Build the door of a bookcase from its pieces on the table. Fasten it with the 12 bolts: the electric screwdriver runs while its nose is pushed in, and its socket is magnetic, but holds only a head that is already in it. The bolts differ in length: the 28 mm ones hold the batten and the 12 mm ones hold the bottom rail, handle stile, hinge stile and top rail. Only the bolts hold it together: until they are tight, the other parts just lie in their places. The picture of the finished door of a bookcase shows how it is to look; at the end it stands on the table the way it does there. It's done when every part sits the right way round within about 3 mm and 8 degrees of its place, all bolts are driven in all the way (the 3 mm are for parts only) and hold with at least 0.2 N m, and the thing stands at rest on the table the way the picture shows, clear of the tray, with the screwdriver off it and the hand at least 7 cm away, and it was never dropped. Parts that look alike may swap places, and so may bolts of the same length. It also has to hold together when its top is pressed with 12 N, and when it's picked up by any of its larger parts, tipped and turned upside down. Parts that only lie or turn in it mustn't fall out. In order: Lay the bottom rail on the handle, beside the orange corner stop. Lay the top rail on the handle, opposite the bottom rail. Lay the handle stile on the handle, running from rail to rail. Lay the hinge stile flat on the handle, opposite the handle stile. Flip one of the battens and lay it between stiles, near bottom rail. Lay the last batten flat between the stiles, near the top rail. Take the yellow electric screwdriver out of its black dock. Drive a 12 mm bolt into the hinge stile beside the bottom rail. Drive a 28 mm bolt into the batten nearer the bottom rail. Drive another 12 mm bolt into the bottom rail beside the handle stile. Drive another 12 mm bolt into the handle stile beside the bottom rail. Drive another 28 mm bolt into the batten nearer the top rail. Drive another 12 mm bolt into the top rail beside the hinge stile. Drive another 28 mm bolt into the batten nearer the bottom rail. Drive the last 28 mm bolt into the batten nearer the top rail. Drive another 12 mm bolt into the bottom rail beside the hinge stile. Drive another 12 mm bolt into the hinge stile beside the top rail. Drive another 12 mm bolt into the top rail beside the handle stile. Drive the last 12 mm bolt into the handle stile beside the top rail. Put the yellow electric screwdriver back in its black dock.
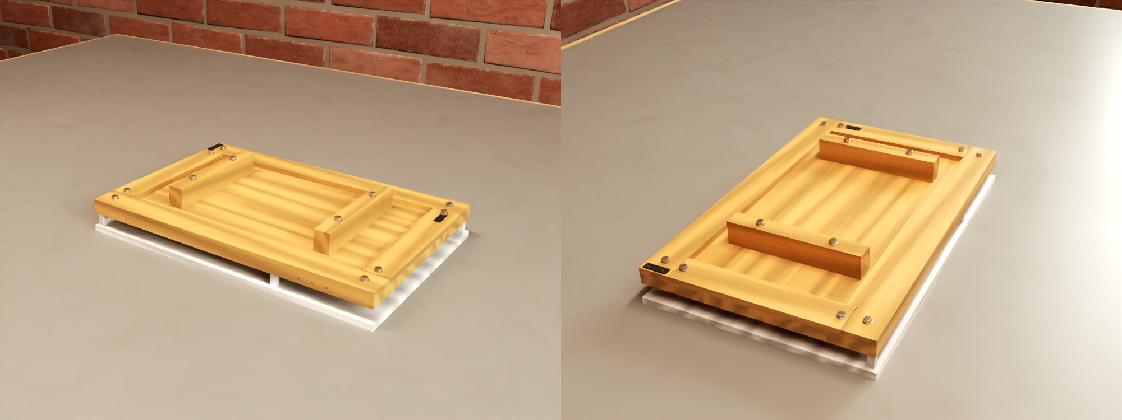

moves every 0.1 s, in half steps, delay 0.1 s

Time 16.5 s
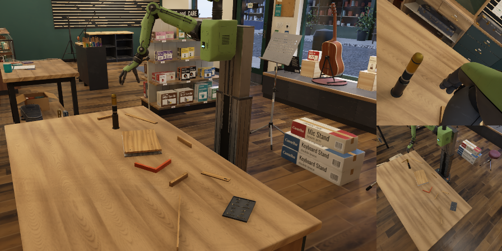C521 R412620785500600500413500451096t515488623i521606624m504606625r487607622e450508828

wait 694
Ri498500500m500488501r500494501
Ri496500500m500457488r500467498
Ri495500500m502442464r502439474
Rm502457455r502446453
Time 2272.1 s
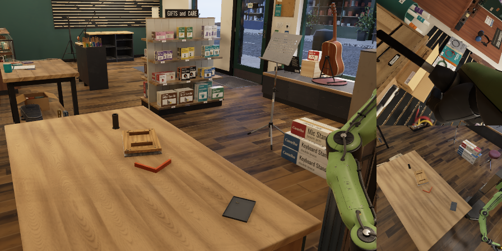C521 R631632352507505400600504507000t535565602i520539566m505538566r490536559e615595462

R485498506 B481500500
R495498504501502502500 B475500500
R499498503 B470500500
B464500500
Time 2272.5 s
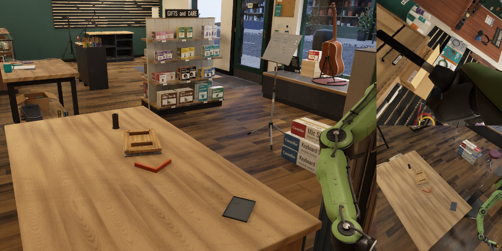C521 R623633359506505400600504506000t535565602i520539566m505538566r490536559e611595468

B459500500
B455500500
B451500500
B446500500
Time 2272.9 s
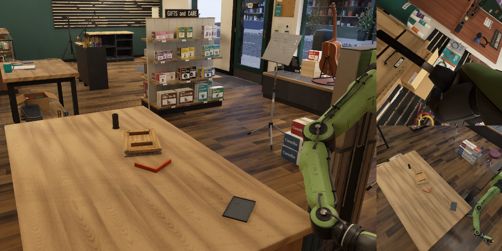C521 R615633373505505400600505506000t535565602i520539566m505538566r490536559e603595483

B442500500
B438500500
B435500500
B432500500
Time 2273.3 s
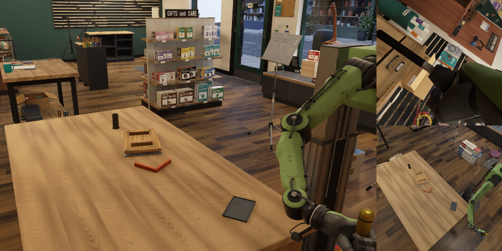C521 R603633394505505400600505506000t535565602i520539566m505538566r490536559e591595503

B429500500
B427500500
B426500500
Ri500508492 B424500500
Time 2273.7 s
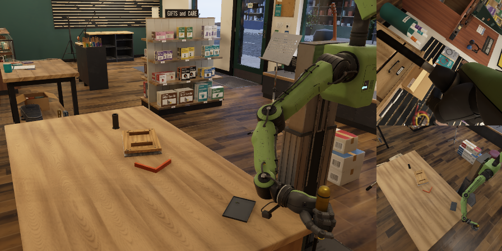C521 R588633419505505400600504506000t535565602i520539566m505538566r490536559e577595529

B423500500
B422500500
B422500500
B422500500
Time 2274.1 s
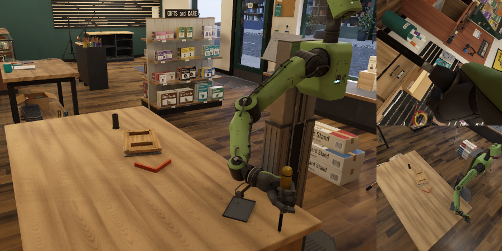C521 R572633447505505400600504506000t535565602i520539566m505538566r490536559e561595556

Rr500508494 B423500500
B424500500
B426500500
B428500500
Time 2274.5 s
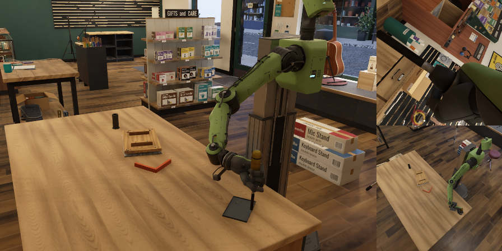C521 R556633475505505400600504506000t535565602i520539566m505538566r491536559e545595584

B430500500
Rr499508494 B433500500
Ri501508491 B436500500
Rm500508494 B439500500
